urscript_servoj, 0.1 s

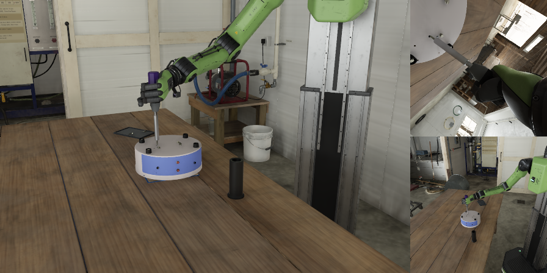R joints -2 39 86 -8 -53, 572 -480 254, 70 -70 -12, 68 71 -17, 0, tips 35 65 101, 20 38 68, 5 37 68, -9 33 64. Torso joints 841. Base. Camera 1530 242 508, -85 -43 -31, -45 89 -1
servoj([-0.0401, 0.6872, 1.5003, -0.1365, -0.9277])
rq_move(255)
set_thumb([0.035, 0.065, 0.101])
set_index([0.020, 0.038, 0.068])
set_middle([0.005, 0.037, 0.068])
set_ring([-0.009, 0.033, 0.064])
set_torso([0.841])
set_base([0.000, 0.000, 0.0000])

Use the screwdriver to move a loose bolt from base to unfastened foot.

servoj([-0.0542, 0.7013, 1.5432, -0.1809, -0.9208])
set_thumb([0.034, 0.068, 0.099])
set_index([0.021, 0.044, 0.057])
set_middle([0.005, 0.045, 0.056])
set_ring([-0.010, 0.043, 0.048])
set_base([0.000, 0.000, -0.0002])
